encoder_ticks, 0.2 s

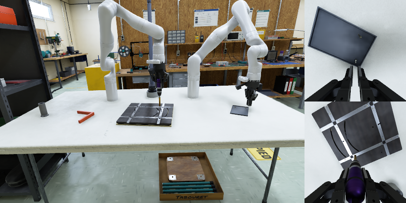R joints 25 39 -51 93 33 64 61, 315 56 176, 0 -1 -100, -55 -84 1, 31. L joints -69 42 -34 111 37 38 106, 346 628 48, 0 0 -100, -100 7 0, 11. Camera 1373 41 430, -94 -3 -33, -2 100 -4
2338,2486,1464,3112,2423,2782,2745,31,1262,2524,1665,3313,2464,2485,3258,11

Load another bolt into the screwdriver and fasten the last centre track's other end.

2338,2486,1464,3111,2422,2783,2746,21,1266,2525,1671,3316,2470,2476,3252,10
